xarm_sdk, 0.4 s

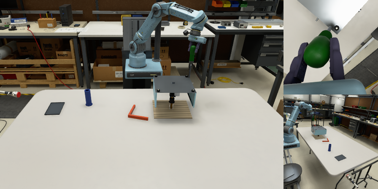R 552 327 390, 29 -25 -92, -65 -76 0, 34. Base. Camera 1881 -39 811, -87 4 -49, 4 100 1
arm.set_servo_cartesian([552.4, 326.5, 389.9, 179.8, -22.5, -40.4])
arm.set_gripper_position(406)
base.move(0.0, 0.0, 0.0)

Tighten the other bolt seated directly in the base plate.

arm.set_servo_cartesian([553.0, 326.8, 386.9, 180.2, -22.5, -40.6])
arm.set_gripper_position(5)
